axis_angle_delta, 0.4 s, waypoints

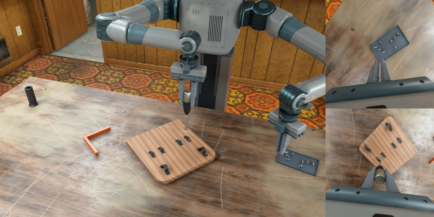R 529 21 204, 0 0 -100, 0 -100 0, 32. L 525 410 57, -7 6 -100, 64 77 0, 7. Base. Camera 1486 259 857, -77 -28 -57, -33 94 -1

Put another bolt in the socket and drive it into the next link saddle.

right position: 0.0 0.0 0.1; gripper: 2.2
left position: -0.9 1.8 -1.5; rotation: -0.31 -0.21 -0.93 36.6; gripper: 0.9
base: 0.0 0.0 0.0
